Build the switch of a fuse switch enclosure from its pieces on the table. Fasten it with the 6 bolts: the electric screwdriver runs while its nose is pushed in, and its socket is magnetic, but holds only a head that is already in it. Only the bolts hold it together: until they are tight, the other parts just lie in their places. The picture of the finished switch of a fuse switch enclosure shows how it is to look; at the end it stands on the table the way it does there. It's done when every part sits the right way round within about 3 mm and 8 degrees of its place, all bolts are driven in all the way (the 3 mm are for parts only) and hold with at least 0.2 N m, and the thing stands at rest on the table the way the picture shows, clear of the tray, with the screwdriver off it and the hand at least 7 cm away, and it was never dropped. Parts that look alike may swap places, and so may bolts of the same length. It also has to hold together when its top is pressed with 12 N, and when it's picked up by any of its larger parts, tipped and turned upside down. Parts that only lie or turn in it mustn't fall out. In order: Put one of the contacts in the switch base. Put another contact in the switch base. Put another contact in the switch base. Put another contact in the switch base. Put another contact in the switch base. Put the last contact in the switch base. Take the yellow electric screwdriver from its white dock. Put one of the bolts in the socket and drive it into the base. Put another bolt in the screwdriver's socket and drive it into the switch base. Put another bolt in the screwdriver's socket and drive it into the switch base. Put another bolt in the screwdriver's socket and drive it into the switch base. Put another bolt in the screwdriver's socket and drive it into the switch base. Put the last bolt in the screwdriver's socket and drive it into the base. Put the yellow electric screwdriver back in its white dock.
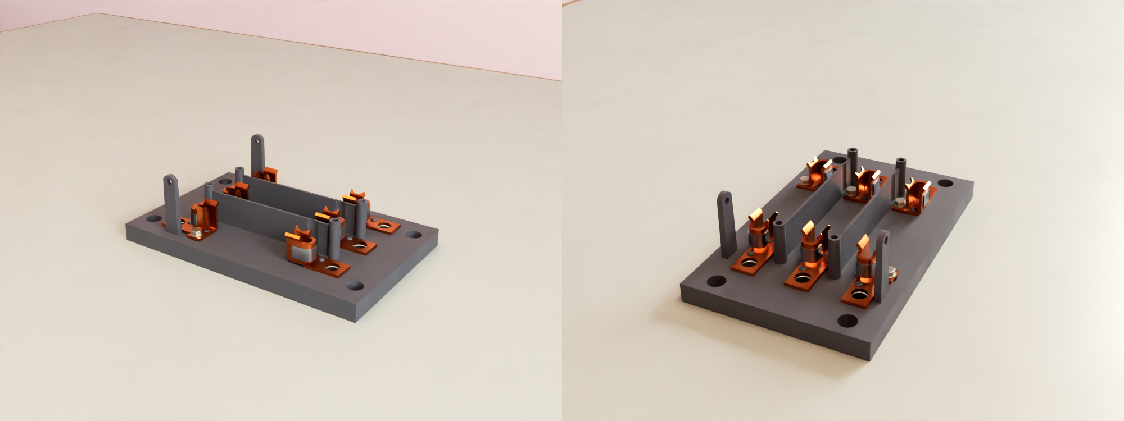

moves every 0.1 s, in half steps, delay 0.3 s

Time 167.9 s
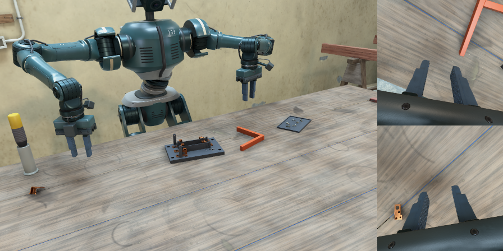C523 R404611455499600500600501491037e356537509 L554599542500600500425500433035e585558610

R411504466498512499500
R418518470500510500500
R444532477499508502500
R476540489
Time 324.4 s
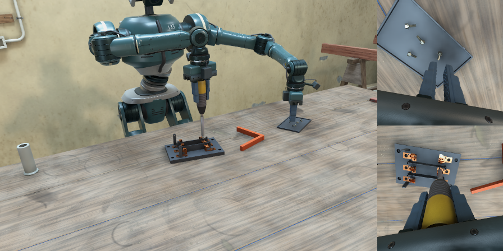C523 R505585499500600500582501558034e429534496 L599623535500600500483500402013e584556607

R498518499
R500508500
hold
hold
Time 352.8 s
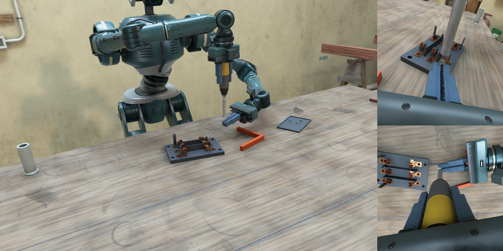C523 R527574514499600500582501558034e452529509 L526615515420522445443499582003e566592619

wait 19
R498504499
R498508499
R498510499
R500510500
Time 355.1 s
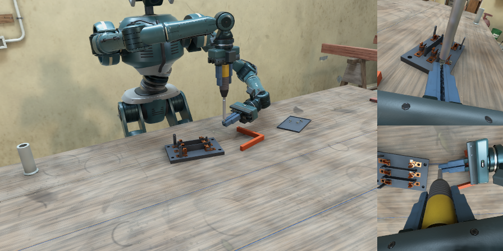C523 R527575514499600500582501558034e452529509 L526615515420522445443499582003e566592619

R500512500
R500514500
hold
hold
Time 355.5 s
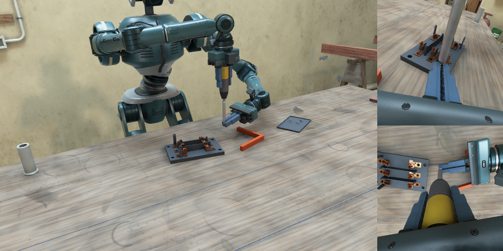C523 R527577514499600500582501558034e451530508 L526616515420523445443499582003e566592619

hold
R500504500
R499498502
R499494502
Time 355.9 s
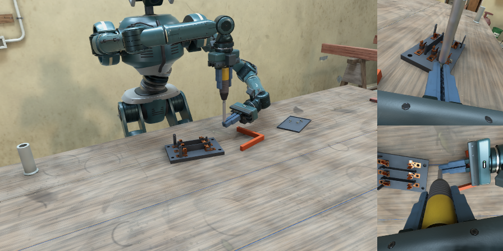C523 R527578514499600501582500558034e451530508 L526616515420523445443499582002e566591619

R498496499
R500498500
hold
hold
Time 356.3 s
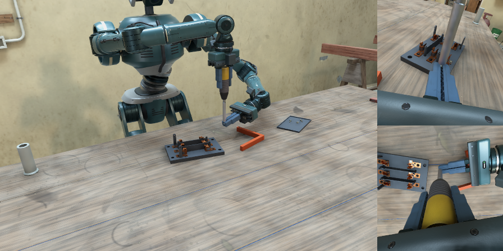C523 R527577514499600500582501558034e451530508 L526615515420522445443499582002e566591619

hold
hold
hold
hold
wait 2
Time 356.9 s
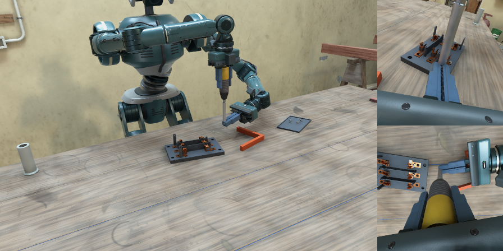C523 R527577514499600500582501558034e451530508 L526615515420522445443499582002e566592619

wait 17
L500500500500500500514
L500500500500500500511
L500500500
hold
hold
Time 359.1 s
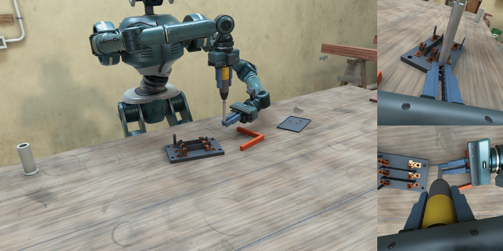C523 R527577514499600500582501558034e451530508 L526615515420522445443499582012e566592619

R500488500
R499474497
R499466497
R500470500
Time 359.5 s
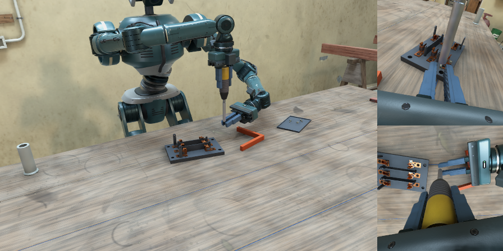C523 R527577514499600500582501558034e452530508 L526615515420522445443499582013e566592619

R500480500
R500490500
hold
hold
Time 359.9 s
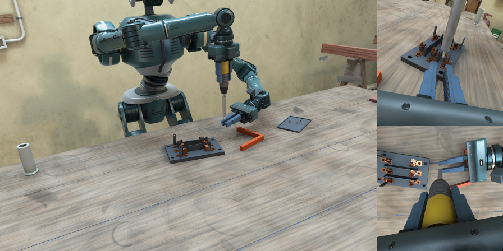C523 R527571514499600500582501558034e452527509 L526615515420522445443499582013e566592619

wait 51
R498498499
R490500490 L511498509
R478502478 L528492520
R465506464 L546486528504500493500
R458510453 L560480532510500483500
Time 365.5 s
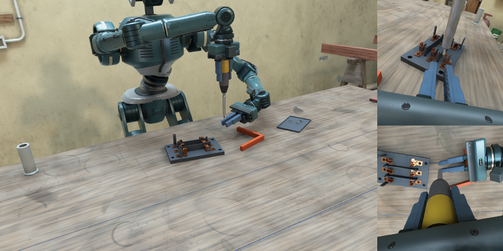C523 R527571514499600500582501558034e452527509 L526615515420522445443499582013e566592619

R452514443 L576488532517500473500
R449514437 L588500531522500464500
R449512437 L594510532524502461500
R453512441 L600510534525502459500
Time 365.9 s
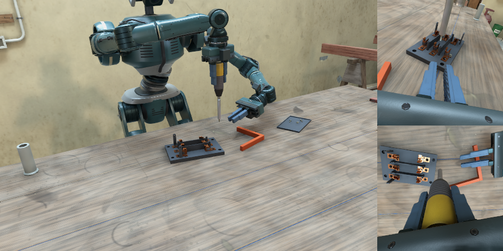C523 R520573506499600500582501558034e445528504 L535612521421529445443500582013e571586624

R465522457 L598512534527502460500
R480532475 L598512534528502458500
R492536491 L598512534527502460500
R497532498 L599508535525502459500
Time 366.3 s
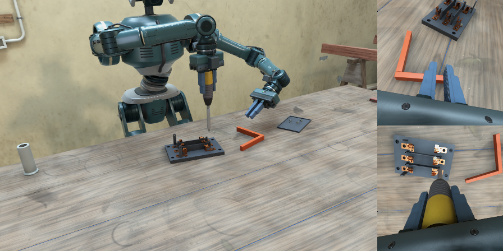C523 R509576493499600500582500558034e434530498 L555613527433558454444501583013e578573626

R498520499498500499500 L598506537525502459500
L600502538527502460500
L603504537528502458500
R501496503 L602504535528502458500
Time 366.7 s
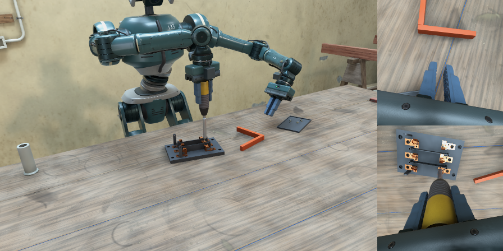C523 R507583490499600500582501558034e431534497 L576615535454583469445501584013e581565624

L592514529526502462500
L579526524523502467500
R500498500 L548536516516502475500
L519538506508502486500
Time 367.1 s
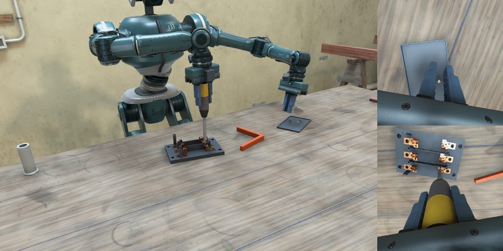C523 R507584490500600499582501558034e431534496 L600616543485598490447501585013e583561618

L502528501503502495500
L500512500
hold
L498500499
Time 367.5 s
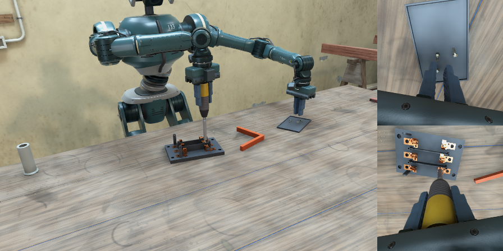C523 R507584490500600499582501558034e431534496 L609622546499600500448500585013e582563616

hold
hold
hold
hold
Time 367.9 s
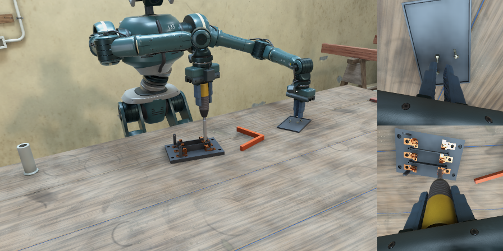C523 R507584490500600499582501558034e431534496 L609624546499600500448500586013e582563615

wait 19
R499506502
R499516502
R499522502
R500520500
R502510501
hold
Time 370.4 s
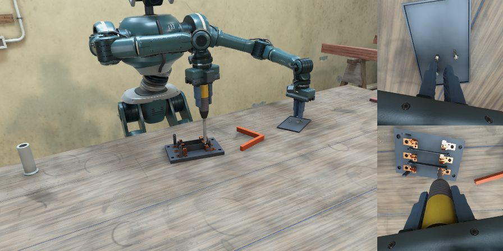C523 R506586490500600499582501558034e431535496 L609624546499600500448500586013e582563615

hold
hold
hold
hold
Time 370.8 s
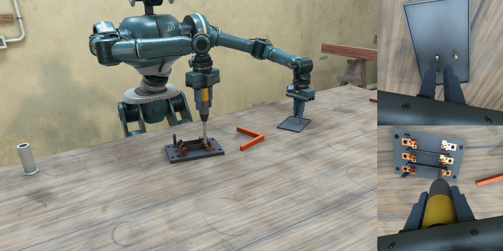C523 R507588490499600499582501558034e431537496 L609624546499600500448500586013e582563615

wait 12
R501502498
hold
hold
R500500500
hold
hold
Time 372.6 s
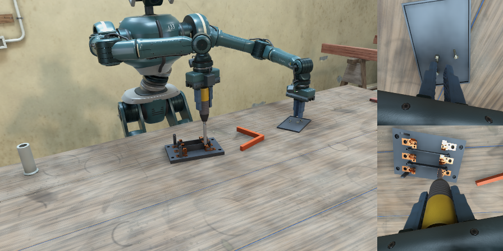C523 R507588490499600499582501558034e431537496 L609624546499600500448500586013e582563615

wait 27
R501498498
R501492498
R501490498
R500490500
hold
hold
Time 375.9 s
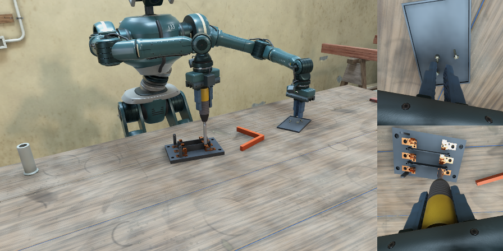C523 R507588490500600499582501558034e431536496 L609624546499600500448500586013e582563615

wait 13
R500500500
hold
R499502502
R499502502
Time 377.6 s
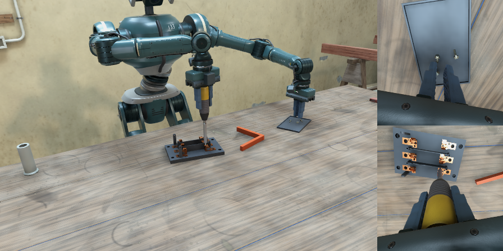C523 R507587490500600499582501558034e431536496 L609624546499600500448500586013e582563615

R500502500
R500502500
hold
hold
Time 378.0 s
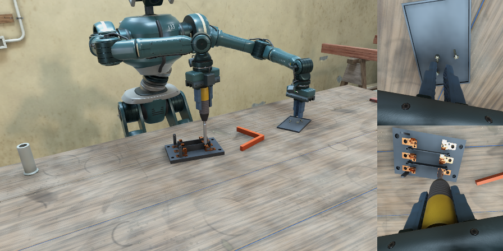C523 R507588490500600499582501558034e431536496 L609624546499600500448500586013e582563615

hold
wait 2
R500500500
hold
hold
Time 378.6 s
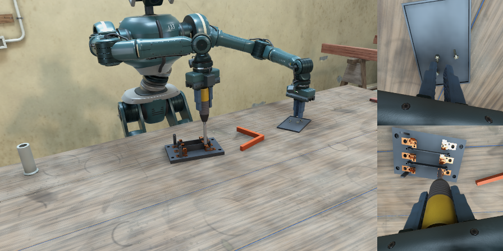C523 R507589490500600499582501558034e431537496 L609624546499600500448500586013e582563615

R500500500
hold
R500500500
R500500500
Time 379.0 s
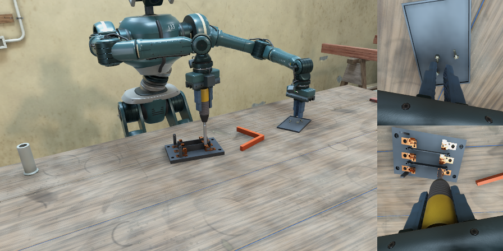C523 R507589490500600499582501558034e431537496 L609624546499600500448500586013e582563615

hold
R499500502
R499500502
R500500500
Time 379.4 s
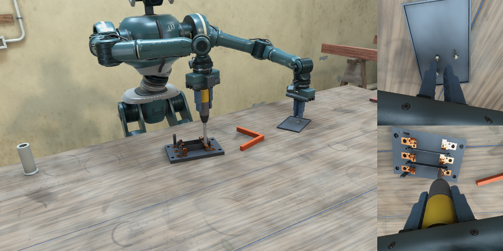C523 R507589490500600499582501558034e431537496 L609624546499600500448500586013e582563615

R500500500
R500500500
R500500500
hold
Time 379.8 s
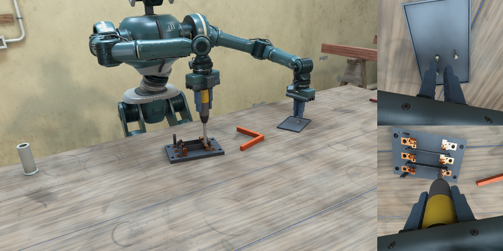C523 R507590490500600499582501558034e431537496 L609624546499600500448500586013e582563615

R500500500
R500500500
hold
R500500500
hold
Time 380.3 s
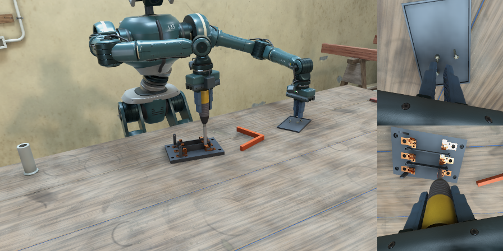C523 R507591490500600499582501558034e431538496 L609624546499600500448500586013e582563615

hold
R500498500
R500496500
R500492500
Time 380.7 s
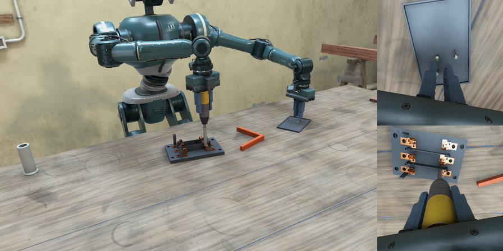C523 R507591490500600499582501558034e431538496 L609624546499600500448500586013e582563615

hold
hold
hold
hold
hold
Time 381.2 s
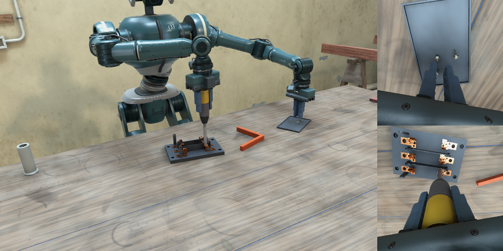C523 R507590490500600499582501558034e431537496 L609624546499600500448500586013e582563615

hold
hold
hold
hold
R500496500
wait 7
R501500503
hold
R501502503
R500502500
R500502500
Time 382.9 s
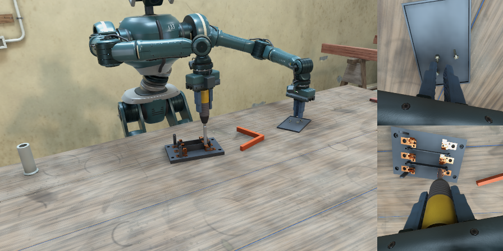C523 R507590490500600499582501558034e431537496 L609624546499600500448500586013e582563615

R500502500
hold
hold
hold
hold
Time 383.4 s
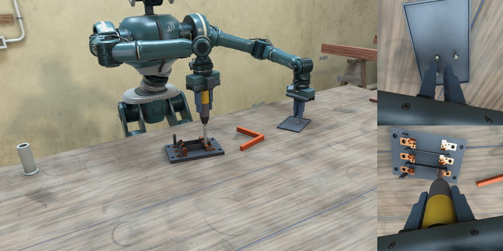C523 R507591490500600499582501558034e431538496 L609624546499600500448500586013e582563615

hold
hold
hold
hold
R500500500
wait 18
R498500499
hold
R499500497
R499500497
hold
hold
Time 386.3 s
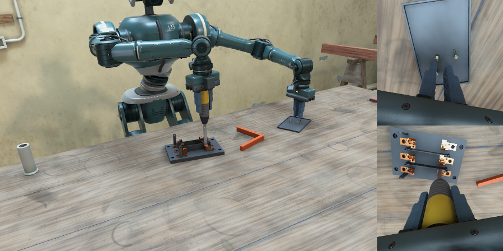C523 R507591490500600499582500558034e431538496 L609624546499600500448500586013e582563615

hold
R500498500
hold
hold
R500500500
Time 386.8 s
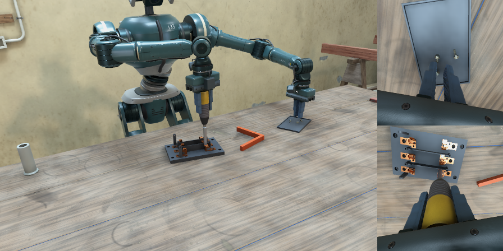C523 R507591490500600499582501558034e431538496 L609624546499600500448500586013e582563615

hold
R500500500
hold
R500500500
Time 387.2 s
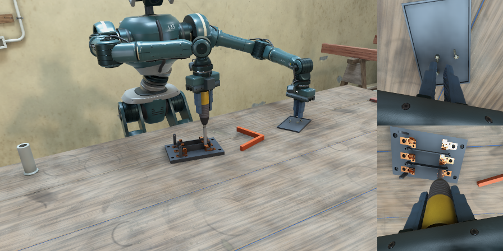C523 R507591490500600499582501558034e431538496 L609624546499600500448500586013e582563615

R500500500
R500500500
R500500500
hold
R500500500
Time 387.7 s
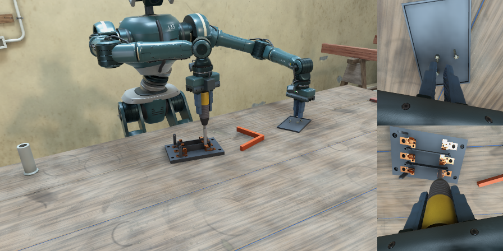C523 R507592490500600499582501558034e431538496 L609624546499600500448500586013e582563615

R500500500
R500500500
R499500502
hold
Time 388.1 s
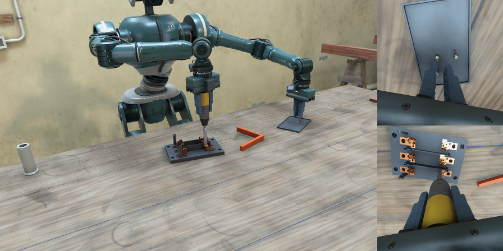C523 R507592490500600499582501558034e431539496 L609624546499600500448500586013e582563615

R500500500
R498502499
hold
hold
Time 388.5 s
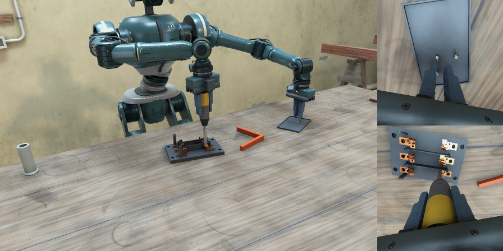C523 R507592490500600499582501558034e431539496 L609624546499600500448500586013e582563615

R500502500
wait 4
R500504500
R500508500
hold
R500508500
